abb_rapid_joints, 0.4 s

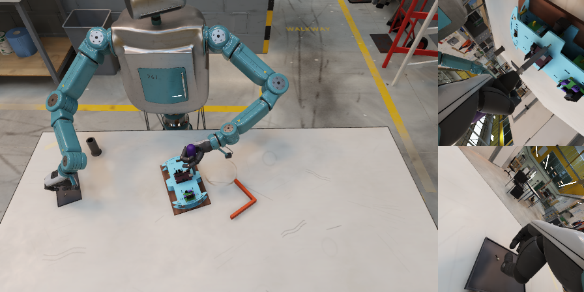R joints 57 36 -59 71 22 -104 108, 535 -413 43, -10 -8 -99, 9 -99 7, 4, tips 18 33 106, 18 61 108, 6 44 74. L joints 54 55 -72 106 -34 16 2, 526 101 175, 86 -48 -16, 50 85 14, 0, tips 36 -63 103, 19 -35 71, 5 -34 70. Torso joints 294. Base. Camera 1229 234 1148, -64 0 -77, 1 100 -1
T_ROB_R: MoveAbsJ [57.3,36.4,-59.1,71.0,22.3,-104.0,108.2], vmax, fine, tool0;
T_ROB_R: g_MoveTo 4.2;
T_ROB_R: Set_thumb [17.7,33.1,106.4];
T_ROB_R: Set_index [18.2,61.0,108.0];
T_ROB_R: Set_middle [6.0,43.7,74.3];
T_ROB_L: MoveAbsJ [54.3,54.5,-72.1,105.6,-34.3,16.3,1.6], vmax, fine, tool0;
T_ROB_L: g_MoveTo 0.0;
T_ROB_L: Set_thumb [35.6,-62.6,103.3];
T_ROB_L: Set_index [19.1,-35.1,71.4];
T_ROB_L: Set_middle [5.3,-34.3,70.3];
Set_torso [294.4];
Set_base [0.0,0.0,0.0];

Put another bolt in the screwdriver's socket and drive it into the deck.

T_ROB_R: MoveAbsJ [57.3,36.5,-59.1,71.1,22.3,-104.0,108.2], vmax, fine, tool0;
T_ROB_R: Set_thumb [17.8,32.9,106.5];
T_ROB_R: Set_index [18.2,60.8,107.9];
T_ROB_R: Set_middle [5.9,43.8,74.6];
T_ROB_L: MoveAbsJ [54.2,54.6,-72.1,105.8,-34.4,16.1,1.6], vmax, fine, tool0;
T_ROB_L: Set_thumb [34.3,-65.2,101.9];
T_ROB_L: Set_index [21.1,-46.1,55.4];
T_ROB_L: Set_middle [6.1,-43.3,57.3];
